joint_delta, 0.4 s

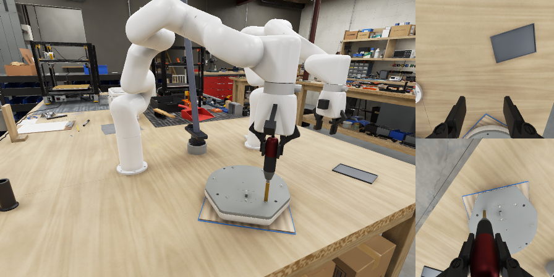R joints 52 23 -22 90 9 69 77, 542 -7 225, 1 -1 -100, -76 -66 0, 33. L joints 156 23 -172 146 4 57 72, 391 419 191, 0 1 -100, 100 0 0, 60. Camera 979 -419 456, -84 41 -34, 43 90 2

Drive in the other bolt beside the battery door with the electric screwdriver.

R503495501523498483501467 L500499500499500501500500
